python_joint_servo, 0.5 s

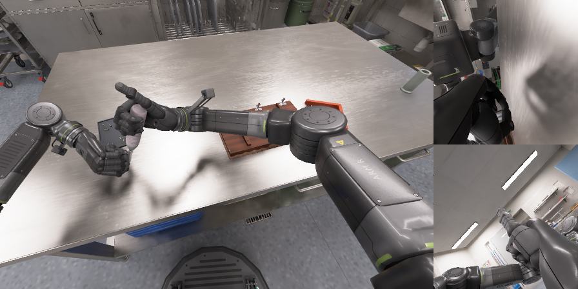R joints 85 4 -100 67 30 74 132, 380 157 232, -92 30 26, 40 76 52, 0, tips 67 95 80, 22 41 75, 5 37 72, -11 33 68, -28 42 73. L joints 47 51 -34 85 122 -103 -156, 435 227 29, 21 -79 -57, 97 26 0, 0, tips 18 -38 106, 19 -51 108, 6 -44 67, -10 -42 60, -21 -40 54. Torso joints 180. Base. Camera 157 -3 490, 58 -5 -81, -6 -100 1
right.servo_j([1.482, 0.077, -1.747, 1.165, 0.525, 1.296, 2.312])
right.gripper.move(0.000)
right.move_thumb(0.067, 0.095, 0.080)
right.move_index(0.022, 0.041, 0.075)
right.move_middle(0.005, 0.037, 0.072)
right.move_ring(-0.011, 0.033, 0.068)
right.move_little(-0.028, 0.042, 0.073)
left.servo_j([0.820, 0.885, -0.589, 1.485, 2.136, -1.795, -2.725])
left.gripper.move(0.000)
left.move_thumb(0.018, -0.038, 0.106)
left.move_index(0.019, -0.051, 0.108)
left.move_middle(0.006, -0.044, 0.067)
left.move_ring(-0.010, -0.042, 0.060)
left.move_little(-0.021, -0.040, 0.054)
torso.move(0.180)
base.move(0.000, 0.000, 0.000)

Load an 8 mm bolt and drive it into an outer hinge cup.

right.servo_j([1.500, 0.042, -1.758, 1.099, 0.539, 1.314, 2.402])
right.move_thumb(0.064, 0.096, 0.080)
right.move_index(0.022, 0.041, 0.070)
right.move_middle(0.005, 0.040, 0.066)
right.move_ring(-0.011, 0.035, 0.062)
right.move_little(-0.028, 0.042, 0.070)
left.servo_j([0.819, 0.885, -0.589, 1.488, 2.137, -1.794, -2.724])
left.move_thumb(0.017, -0.040, 0.105)
left.move_index(0.020, -0.050, 0.107)
left.move_middle(0.006, -0.044, 0.068)
left.move_little(-0.021, -0.040, 0.055)
